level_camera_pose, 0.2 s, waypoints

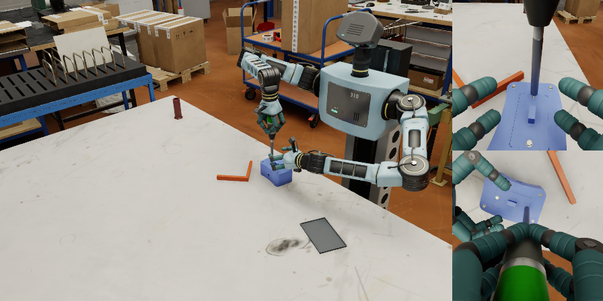R 134 724 1367, 3 100 1, -75 2 66, 0, tips 20 -4 125, 19 6 126, -19 9 128, -19 -15 130. L 152 823 1328, -56 30 77, 81 0 59, 53, tips 19 35 117, 19 -35 117, -19 -35 117, -19 35 118. Base. Camera 929, -3 51 86, 100 6 0
R533681592503600501425502566000t500500500i500500500m500500500r500500500 L538706582444530577581500559053t500500500i500500500m500500500r500500500 B500500500

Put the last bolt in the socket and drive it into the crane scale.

R533682592503600501425502566000t498514491i500472480m500469478r500537474 L538706582444530577581500559054i500499500r500501500
